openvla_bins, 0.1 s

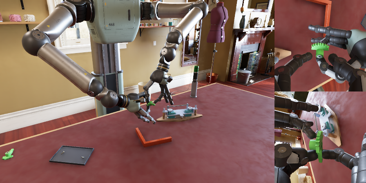R 64 69 898, 79 16 60, 1 96 -27, 3, tips 0 -12 129, 23 87 141, 0 9 128, -23 78 145. L 73 37 878, -32 94 6, -88 -28 -39, 30, tips 0 25 145, 23 -103 129, 0 -23 146, -23 -102 129. Base. Camera 1256, -2 -94 -35

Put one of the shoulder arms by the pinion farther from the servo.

128 128 128 128 128 128 0 128 128 128 128 128 128 128 128 128 128 128 128 127 130 128 128 128 128 61 128 128 128 128 128 128 128 128 128 128 128 128 128 128 128
